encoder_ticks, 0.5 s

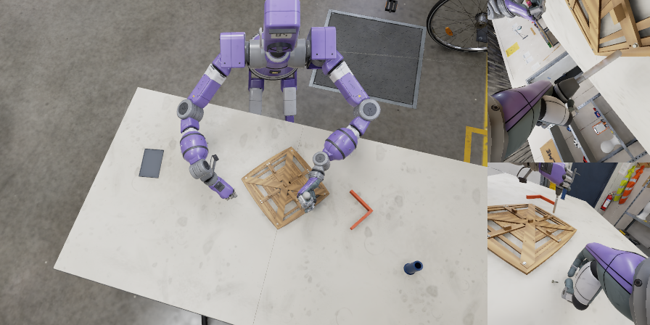R joints 79 42 -42 74 85 -68 -29, 589 -213 31, -15 15 -98, 70 71 0, 0, tips 18 37 106, 18 58 108, 7 44 74, -10 40 66. L joints 98 42 -86 90 -31 -28 16, 730 134 167, 96 26 -5, -26 97 4, 0, tips 35 -64 102, 20 -39 67, 5 -38 66, -9 -35 60. Torso joints 356. Base. Camera 1170 -88 1689, -40 -4 -92, -1 100 -3
2943,2527,1571,2887,3012,1273,1721,0,18,37,106,18,58,108,7,44,74,-10,40,66,3166,2524,1073,3071,1700,1730,2236,0,35,-64,102,20,-39,67,5,-38,66,-9,-35,60,356,0,0,2048

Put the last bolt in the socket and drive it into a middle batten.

2931,2519,1570,2870,3008,1288,1702,0,18,37,106,18,58,108,7,44,73,-10,40,66,3169,2525,1071,3073,1707,1730,2234,0,34,-64,102,20,-47,57,5,-46,59,-10,-43,54,356,0,0,2048
